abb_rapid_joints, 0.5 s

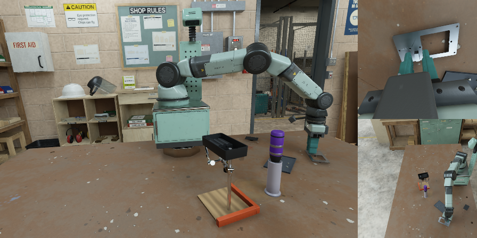R joints -63 77 26 58 -33 51 25, 170 572 30, 0 -1 -100, 91 -42 0, 22. Camera 917 -73 391, -97 7 -24, 8 100 -4
MoveAbsJ [-62.6,76.6,25.6,58.2,-32.7,51.4,25.4], vmax, fine, tool0;
g_MoveTo 21.7;

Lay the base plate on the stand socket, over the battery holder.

MoveAbsJ [-62.8,77.3,25.5,57.8,-32.8,51.2,25.3], vmax, fine, tool0;
g_MoveTo 0.0;
